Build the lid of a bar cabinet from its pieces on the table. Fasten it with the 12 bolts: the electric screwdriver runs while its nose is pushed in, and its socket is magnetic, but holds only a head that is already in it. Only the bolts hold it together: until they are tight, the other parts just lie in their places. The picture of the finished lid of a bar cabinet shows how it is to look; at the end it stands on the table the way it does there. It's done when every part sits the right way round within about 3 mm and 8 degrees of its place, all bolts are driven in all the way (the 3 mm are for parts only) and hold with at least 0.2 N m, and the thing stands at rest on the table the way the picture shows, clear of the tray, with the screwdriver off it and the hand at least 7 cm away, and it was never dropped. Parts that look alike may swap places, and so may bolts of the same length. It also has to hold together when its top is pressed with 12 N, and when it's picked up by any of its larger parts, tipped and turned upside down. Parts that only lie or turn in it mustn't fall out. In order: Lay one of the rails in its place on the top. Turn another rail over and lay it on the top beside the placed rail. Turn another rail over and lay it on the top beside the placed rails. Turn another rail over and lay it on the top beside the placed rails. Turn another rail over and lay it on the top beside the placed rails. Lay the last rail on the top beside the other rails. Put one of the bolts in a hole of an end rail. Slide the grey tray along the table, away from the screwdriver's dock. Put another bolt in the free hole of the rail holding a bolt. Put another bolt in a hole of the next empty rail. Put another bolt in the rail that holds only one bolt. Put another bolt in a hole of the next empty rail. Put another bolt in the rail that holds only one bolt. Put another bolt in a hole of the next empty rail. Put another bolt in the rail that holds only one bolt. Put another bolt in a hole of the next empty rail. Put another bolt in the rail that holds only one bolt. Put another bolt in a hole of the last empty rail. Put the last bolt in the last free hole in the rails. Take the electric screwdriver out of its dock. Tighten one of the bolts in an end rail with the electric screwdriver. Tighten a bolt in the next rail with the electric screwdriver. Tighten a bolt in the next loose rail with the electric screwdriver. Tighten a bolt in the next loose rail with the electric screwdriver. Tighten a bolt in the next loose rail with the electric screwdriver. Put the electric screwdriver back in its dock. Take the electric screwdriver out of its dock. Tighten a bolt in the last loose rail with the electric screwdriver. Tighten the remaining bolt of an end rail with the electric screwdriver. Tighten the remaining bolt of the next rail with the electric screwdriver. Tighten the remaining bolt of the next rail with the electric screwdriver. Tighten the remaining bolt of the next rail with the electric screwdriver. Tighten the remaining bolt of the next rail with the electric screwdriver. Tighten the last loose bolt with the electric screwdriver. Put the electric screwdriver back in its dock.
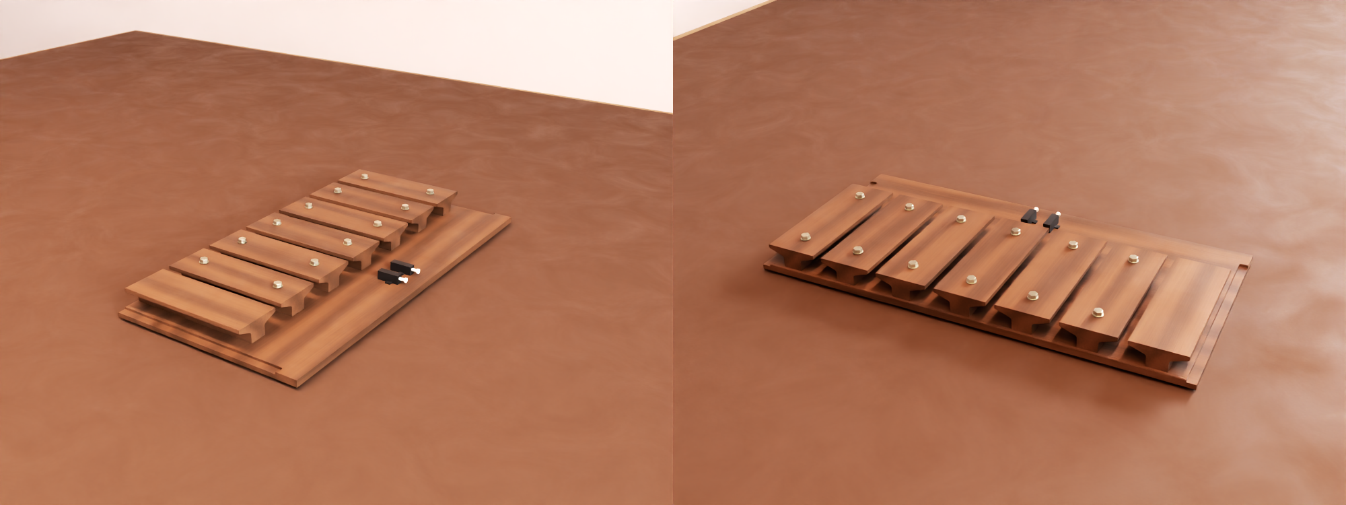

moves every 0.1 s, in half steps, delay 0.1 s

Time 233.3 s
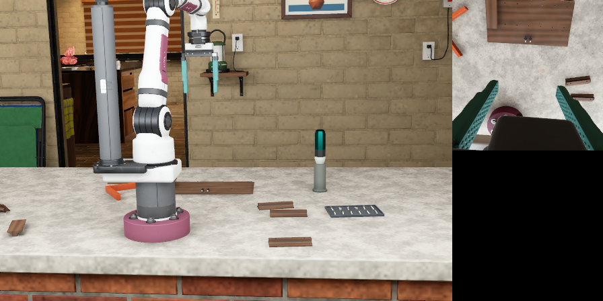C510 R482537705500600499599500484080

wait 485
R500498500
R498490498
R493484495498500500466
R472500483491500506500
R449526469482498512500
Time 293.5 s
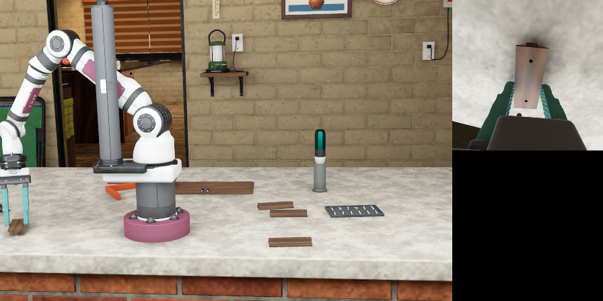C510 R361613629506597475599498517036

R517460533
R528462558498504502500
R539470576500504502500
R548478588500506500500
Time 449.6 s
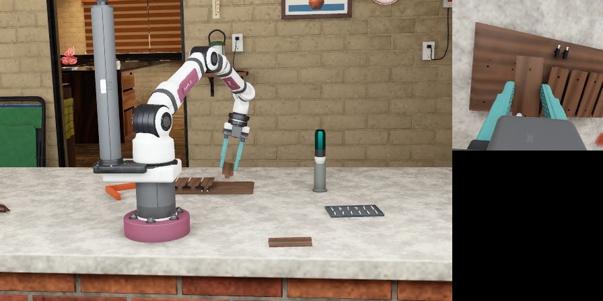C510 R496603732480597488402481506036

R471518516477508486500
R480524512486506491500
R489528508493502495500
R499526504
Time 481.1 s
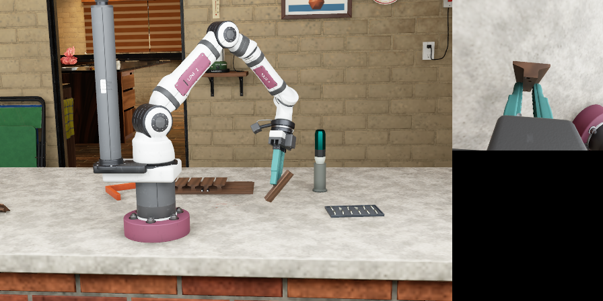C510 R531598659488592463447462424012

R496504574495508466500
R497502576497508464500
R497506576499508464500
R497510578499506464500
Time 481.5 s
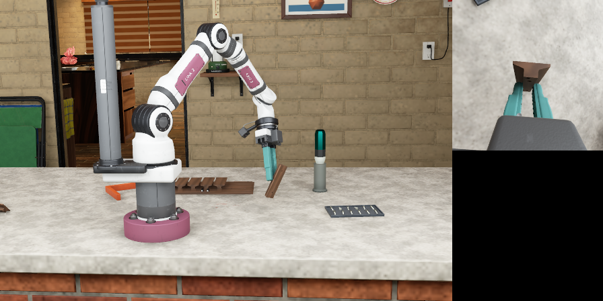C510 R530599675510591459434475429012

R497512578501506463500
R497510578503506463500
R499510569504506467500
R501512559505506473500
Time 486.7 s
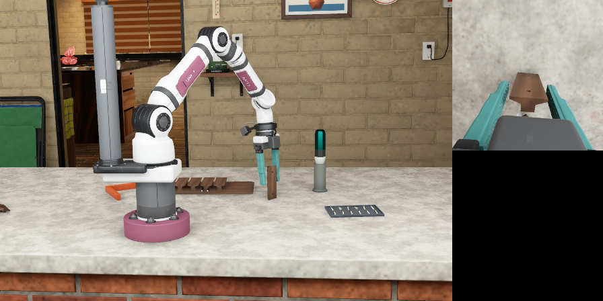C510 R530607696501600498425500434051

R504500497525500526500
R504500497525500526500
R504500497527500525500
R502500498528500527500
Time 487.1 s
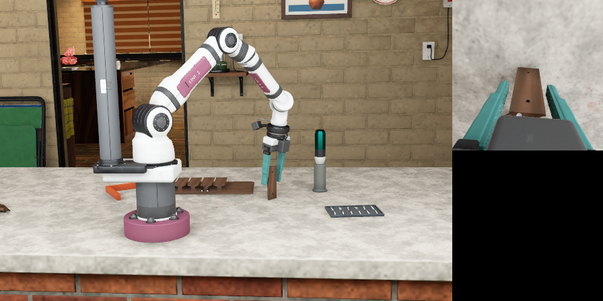C510 R531606696483597517425498434051

R502500500528500527500
R502500500527498525500
R502500498527498525500
R501502496526500528500
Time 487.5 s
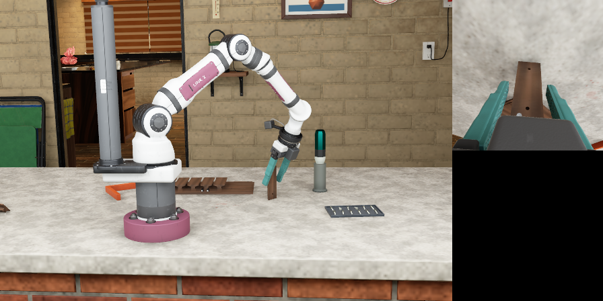C510 R531606695465586536425498433051

R502502498526500528500
R502502498527500525500
R501504496527500525500
R503504495527500525500
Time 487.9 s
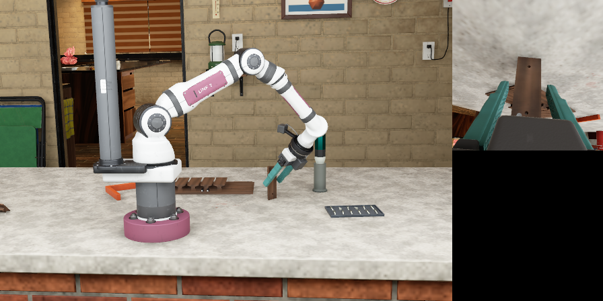C510 R532606695450569552426497433051

R503502495528500527500
R504502497528500527500
R504504499528500527500
R504506499527500525500
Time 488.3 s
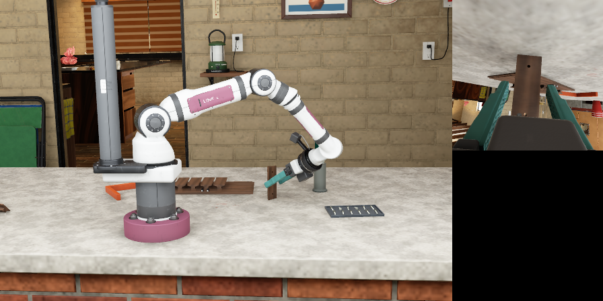C510 R533607694438547563427496432051

R502506498525502526500
R502506498523502522500
R502506498520500518500
R502504498515500513500
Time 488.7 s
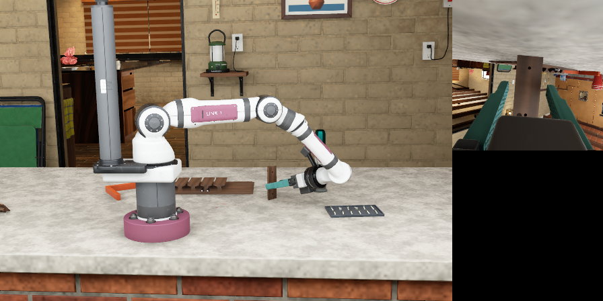C510 R533608693433524570427496431051

hold
R500500500503500504500
R500500500503500504500
hold
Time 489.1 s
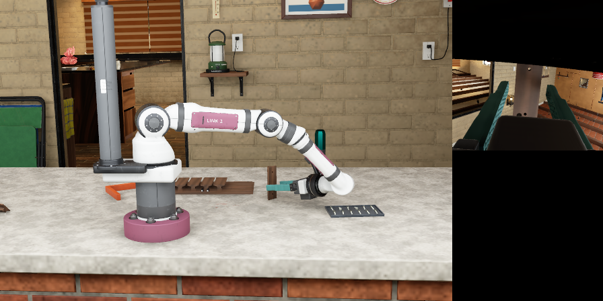C510 R534608693431516571428496431051

R500500500502500502500
R500500500502500502500
R500500500502500502500
hold
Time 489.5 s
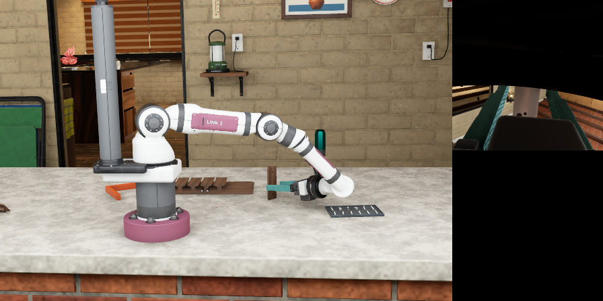C510 R534608693431514571428496431051

hold
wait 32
R498500500
R496500503
R495500505
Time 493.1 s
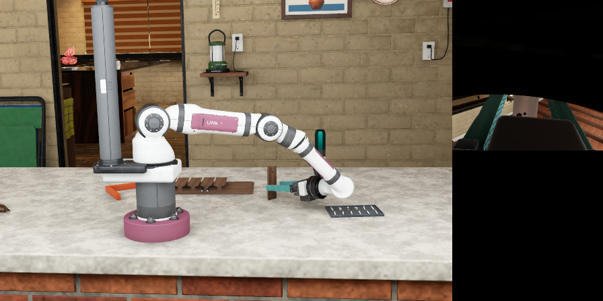C510 R533608693431514571428496431051

R495500505
hold
R496500503
hold
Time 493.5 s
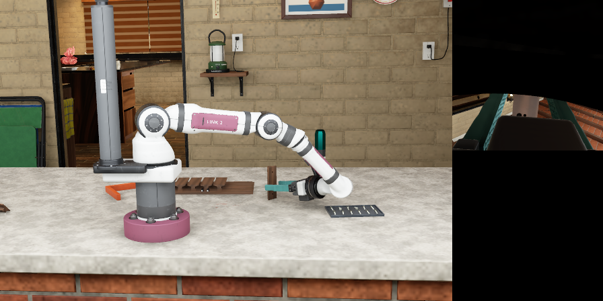C510 R532608694431514571428496431051

hold
hold
hold
R498500500500500500481
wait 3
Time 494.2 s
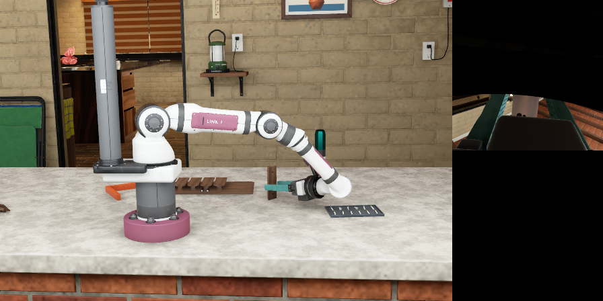C510 R532608694431514571428496431036

hold
hold
R500500500500500502495
hold
hold
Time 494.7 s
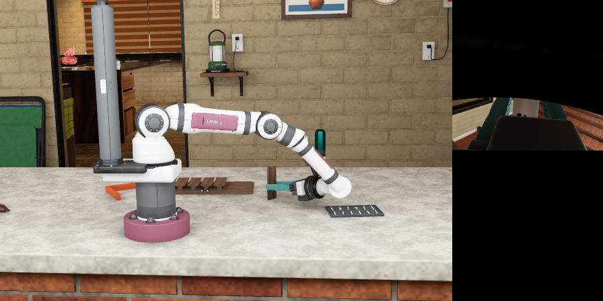C510 R532608694431513571428495431036

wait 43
R500492502
R502480502
R499474504494502499500
R492474510485504499500
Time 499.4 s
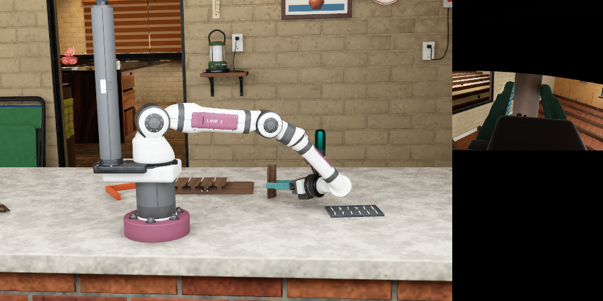C510 R532606694431514571428495431036

R483478518477506496500
R478484525469508496500
R477490527464510495500
R475494527464510495500
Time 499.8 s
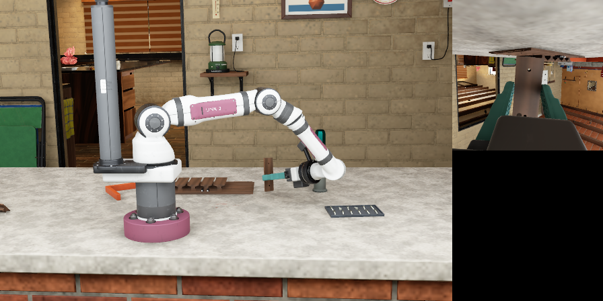C510 R528601699436528571424484437036

R477496527464512493500
R477496527462512493500
R477496529462510493500
R478496533464510493500
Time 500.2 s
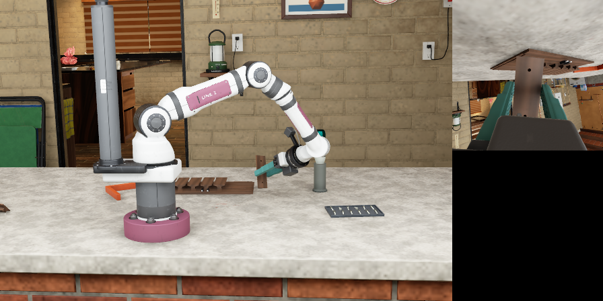C510 R523600705443550566418473450036

R478498533466510490500
R477500529466510490500
R479500527466510490500
R481500528466510490500
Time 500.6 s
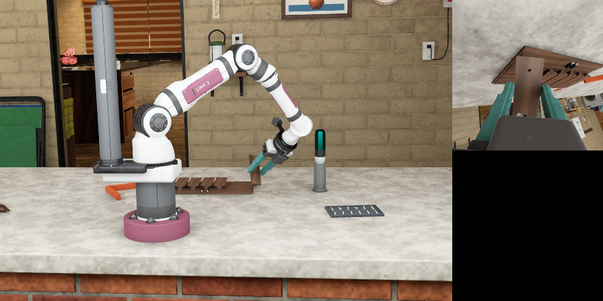C510 R519600712451569554413467464036

R479500529468510492500
R479500527469510490500
R480500524469510490500
R481500526471510489500
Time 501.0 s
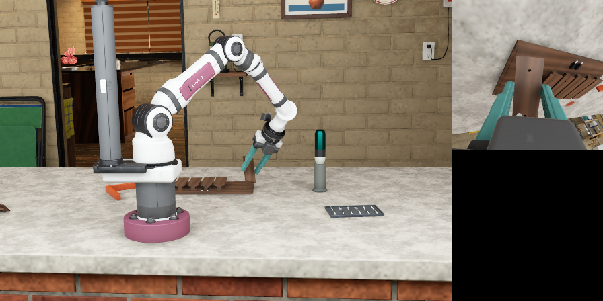C510 R514601718460583538408466478036

R481502528471510489500
R481504528471510489500
R479506529471510487500
R477504529469510488500
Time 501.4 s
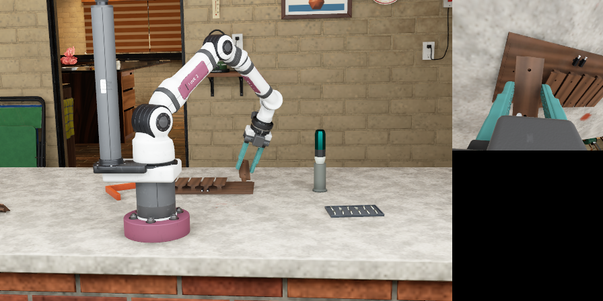C510 R510601724469593521405470492036

R475504529469512486500
R475508529468512484500
R477514527471510485500
R481518526473510487500
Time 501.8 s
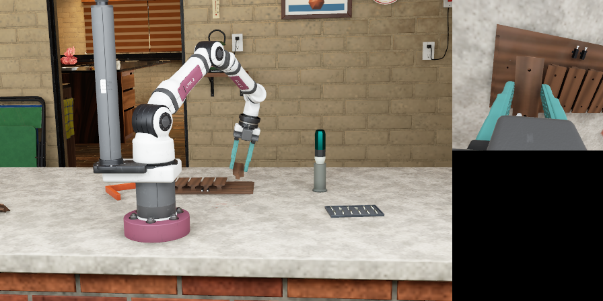C510 R505603731480598500402480506036

R485522519480508490500
R490526512488504492500
R495528505495502495500
R498524502
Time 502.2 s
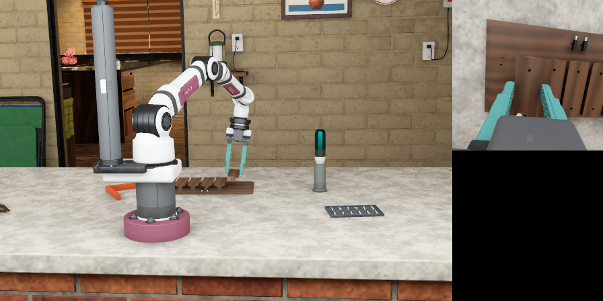C510 R503608734487598488402488513036

R500514502500500500500
hold
hold
hold
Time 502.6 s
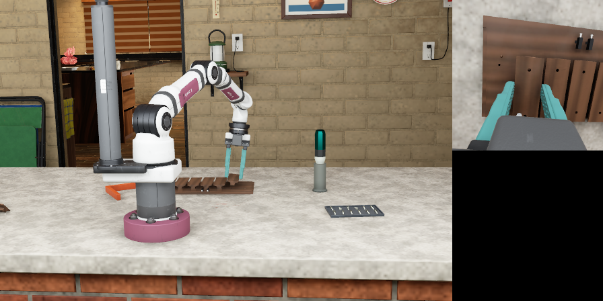C510 R503611735487598487401489513036

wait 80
R500504500
R500508500
R500510498
R500508498
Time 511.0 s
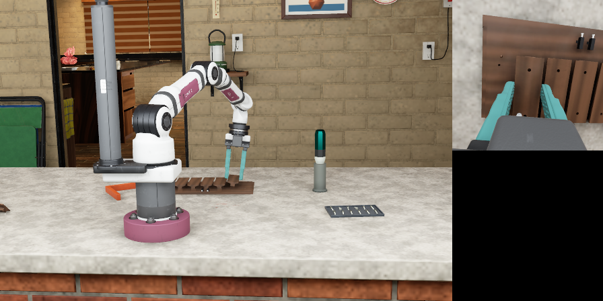C510 R503612734487598487401489513036

R500506500
R500506500
R500504500
R500504502
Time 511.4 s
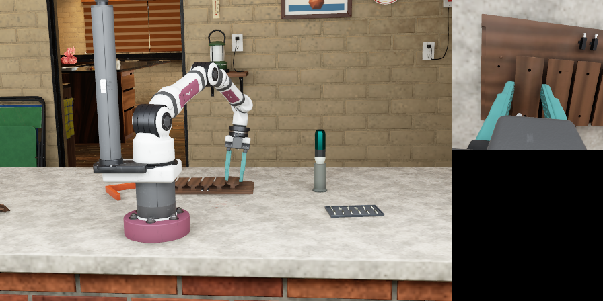C510 R503613734487598487401489513036

hold
hold
R502502500
hold
hold
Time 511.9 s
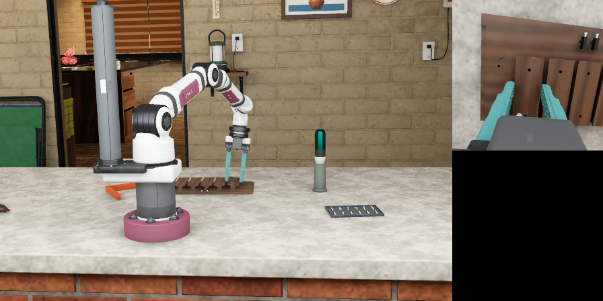C510 R503614734487598487402488513036

R500502500
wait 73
R500502500500500500514
R500502500500500500508
hold
hold
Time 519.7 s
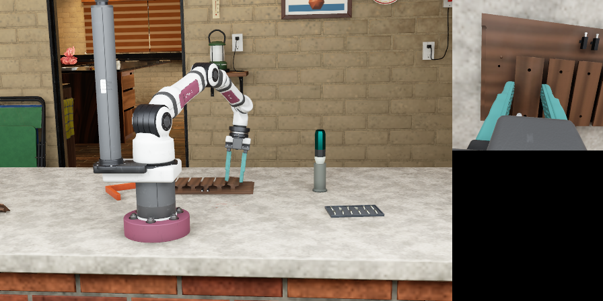C510 R503614734487598487401489513045

R498492500
R496480501
R479474496500496500468
R451476487502490500500
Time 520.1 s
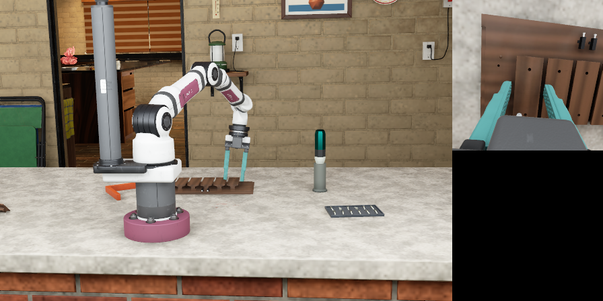C510 R502611735487598488401489512037

R425480480502486500500
R409482473502482500500
R402486470502480500500
R397490471502480502500
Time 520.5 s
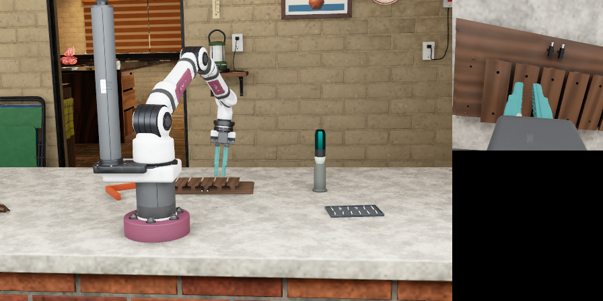C510 R486607730490599488401490501012

R394492470502480502500
R394492468502480502500
R394494470502478502500
R395496472500478502500
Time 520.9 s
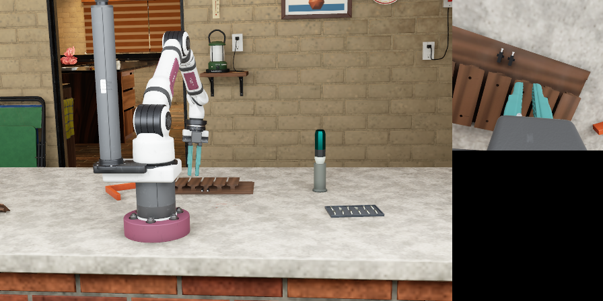C510 R464605724492599490401490486012

R393498472500480502500
R392500470502480502500
R392502468502480502500
R392502468502480502500
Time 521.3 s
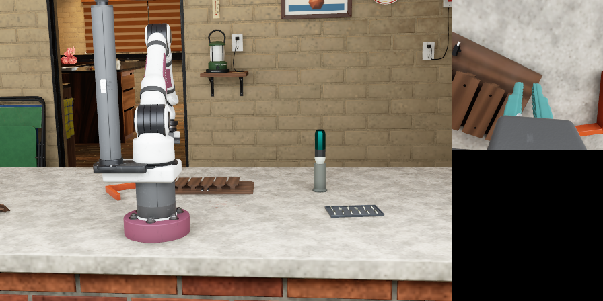C510 R442605718494599490405491471012

R390502471502480502500
R388500471502480502500
R388496471502480502500
R392496470502478502500
